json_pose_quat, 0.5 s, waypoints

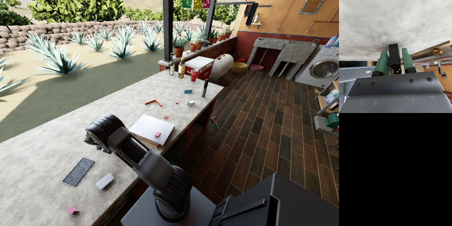R 515 0 32, -38 -45 -81, 77 -63 0, 32. Base. Head -50 42. Camera -6 102 733, 48 -57 -67, -77 -64 0
{"arm": {"position": [0.515, 0.000, 0.032], "rotation": [0.131, 0.859, 0.408, -0.281], "gripper": 0.032}, "base": [0.000, 0.000, 0.000], "head": [-0.874, 0.733]}

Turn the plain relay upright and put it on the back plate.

{"arm": {"position": [0.520, 0.006, 0.039], "rotation": [0.244, 0.744, 0.356, -0.510]}, "head": [-0.872, 0.734]}
